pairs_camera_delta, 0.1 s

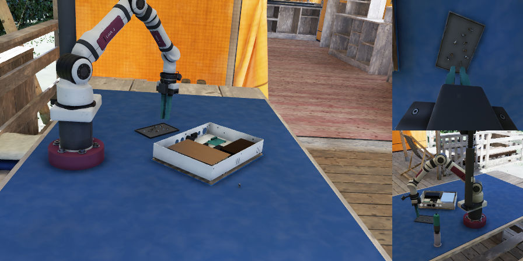R -124 -56 1574, -11 95 28, -86 -23 46, 11. Camera 557, 8 -93 -35

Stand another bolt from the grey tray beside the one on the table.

position x=-5 y=+15 z=+8 rotation rx=-0.1 ry=-0.3 rz=-0.1 grip=+1
